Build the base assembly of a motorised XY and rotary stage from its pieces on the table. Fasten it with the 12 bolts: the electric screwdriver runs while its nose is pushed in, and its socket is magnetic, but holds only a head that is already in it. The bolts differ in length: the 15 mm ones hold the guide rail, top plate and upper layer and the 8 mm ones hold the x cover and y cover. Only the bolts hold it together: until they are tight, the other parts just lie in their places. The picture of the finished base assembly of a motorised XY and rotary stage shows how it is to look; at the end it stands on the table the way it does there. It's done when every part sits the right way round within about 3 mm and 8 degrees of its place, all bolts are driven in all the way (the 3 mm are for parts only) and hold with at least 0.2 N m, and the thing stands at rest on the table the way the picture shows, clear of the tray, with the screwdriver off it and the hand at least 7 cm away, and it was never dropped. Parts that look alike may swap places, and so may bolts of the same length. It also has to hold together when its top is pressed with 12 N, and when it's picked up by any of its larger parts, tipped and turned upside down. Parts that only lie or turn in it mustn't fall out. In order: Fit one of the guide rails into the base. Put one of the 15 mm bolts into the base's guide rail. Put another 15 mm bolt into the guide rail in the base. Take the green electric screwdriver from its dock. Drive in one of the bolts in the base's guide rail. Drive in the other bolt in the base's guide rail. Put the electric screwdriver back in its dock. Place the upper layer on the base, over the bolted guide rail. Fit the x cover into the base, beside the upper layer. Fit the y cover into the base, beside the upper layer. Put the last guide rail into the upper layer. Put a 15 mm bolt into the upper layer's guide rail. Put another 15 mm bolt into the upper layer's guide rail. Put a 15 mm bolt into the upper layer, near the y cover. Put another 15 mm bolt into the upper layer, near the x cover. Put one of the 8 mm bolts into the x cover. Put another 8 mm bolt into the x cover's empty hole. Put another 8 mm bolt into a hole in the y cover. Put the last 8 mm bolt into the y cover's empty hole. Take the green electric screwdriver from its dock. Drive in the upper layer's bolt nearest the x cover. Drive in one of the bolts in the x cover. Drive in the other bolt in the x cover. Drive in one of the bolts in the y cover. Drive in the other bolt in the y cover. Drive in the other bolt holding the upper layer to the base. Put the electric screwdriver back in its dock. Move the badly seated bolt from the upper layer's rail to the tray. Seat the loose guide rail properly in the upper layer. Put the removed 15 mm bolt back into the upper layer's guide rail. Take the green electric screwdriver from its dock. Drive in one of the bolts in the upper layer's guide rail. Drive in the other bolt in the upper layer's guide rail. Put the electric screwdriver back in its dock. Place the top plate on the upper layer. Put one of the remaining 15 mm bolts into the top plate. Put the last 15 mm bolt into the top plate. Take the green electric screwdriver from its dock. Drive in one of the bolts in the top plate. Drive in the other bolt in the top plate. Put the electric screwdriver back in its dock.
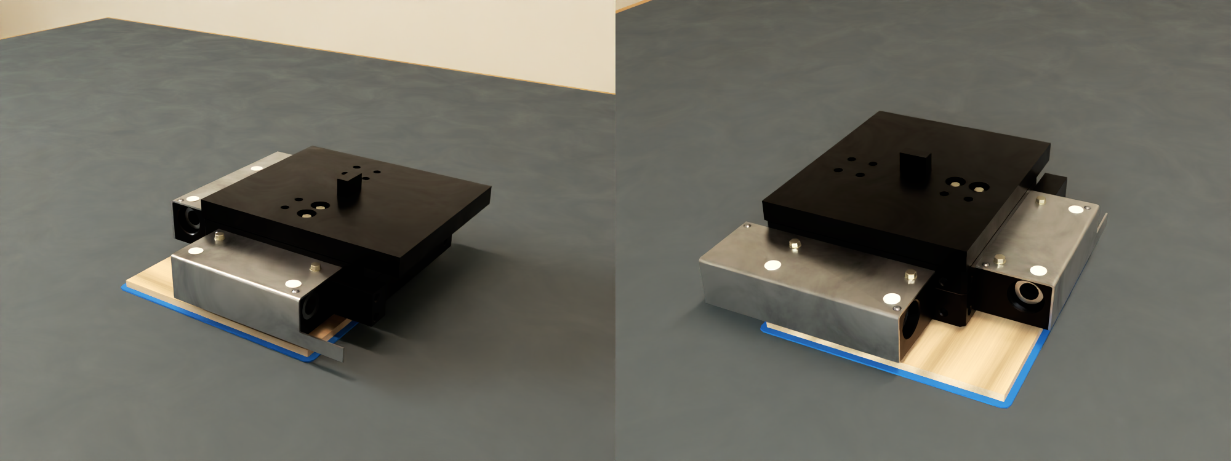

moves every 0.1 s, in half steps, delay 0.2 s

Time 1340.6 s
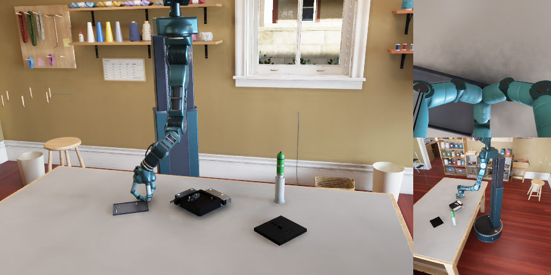C518 R428695636497600495600503495001t500492637i507504636m492505637e461628701

Ri496499497m506499496
R503500503503500497500i496499497m505499497
R503500503i496499496m505499497
R503500503503500499500i495499496m505500497
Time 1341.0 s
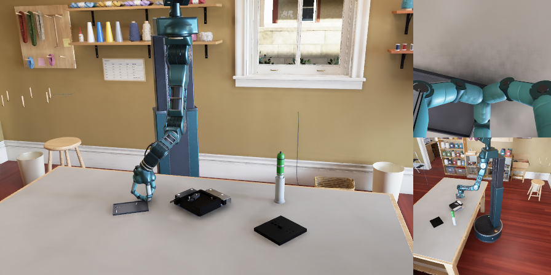C518 R428695636499600498600501495000t500492636i508504637m493504636e461627700

Rt500502499i495499496m505500497
Ri495499496m505500498
Ri495499496m505500498
Ri495498496m505500498
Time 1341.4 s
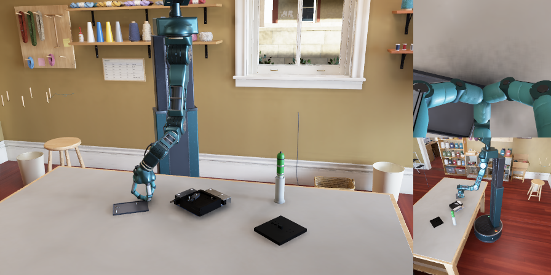C518 R429695637500600500600500495000t500492636i508505637m493504636e461627700

Ri495498496m505500498
Ri495498495m505500497
Ri496499496m504500498
Rt500501500i496499497m503500499
Ri497499497m502500499
Ri498499497m502500499
Ri498500498m501500500
Rt500501500i499500500
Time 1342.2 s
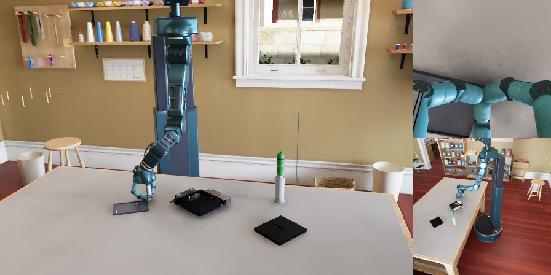C518 R429695637500600500600500495001t500492636i508505637m493504636e461627700

Rt500499500i501500500m499500500
Rt500498500i502501501m498501500
Rt500497500i503502500m498501500
Rt500497500i503502500m497502500
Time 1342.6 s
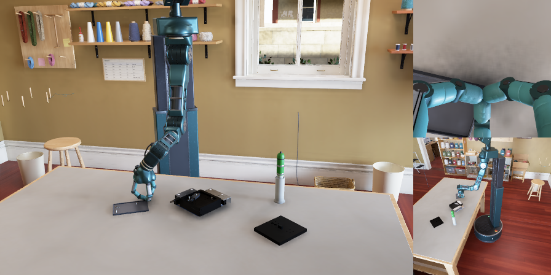C518 R429694637500600500600500495001t500491636i508505637m492504637e461627700

Rt500497500
hold
hold
R499504497
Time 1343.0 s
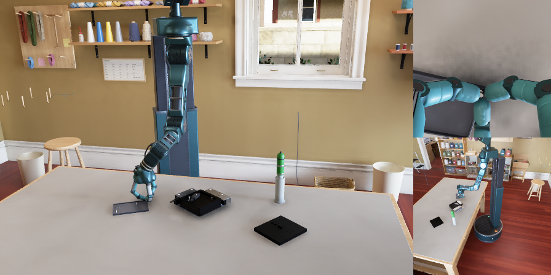C518 R429695637500600500600500495008t500488636i511507637m489506636e461627700

hold
R499504497
hold
hold
